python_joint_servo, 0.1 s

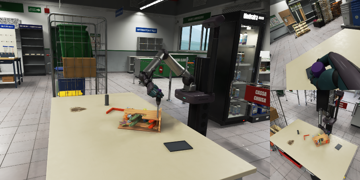R joints 13 49 40 81 43 53 -37, 533 315 258, -60 59 -54, 71 70 -1, 0, tips 16 41 122, 23 55 124, 6 55 124, -10 44 56, -22 41 51. Torso joints 643. Base. Camera 1202 1401 573, -38 -90 -22, -92 39 3
arm.servo_j([0.231, 0.862, 0.698, 1.410, 0.757, 0.928, -0.654])
arm.gripper.move(0.000)
arm.move_thumb(0.016, 0.041, 0.122)
arm.move_index(0.023, 0.055, 0.124)
arm.move_middle(0.006, 0.055, 0.124)
arm.move_ring(-0.010, 0.044, 0.056)
arm.move_little(-0.022, 0.041, 0.051)
torso.move(0.643)
base.move(0.000, 0.000, 0.000)

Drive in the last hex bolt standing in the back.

arm.servo_j([0.231, 0.869, 0.697, 1.411, 0.756, 0.923, -0.662])
arm.move_thumb(0.017, 0.060, 0.113)
arm.move_index(0.021, 0.047, 0.121)
arm.move_middle(0.006, 0.048, 0.120)
arm.move_ring(-0.010, 0.043, 0.056)
arm.move_little(-0.021, 0.041, 0.051)
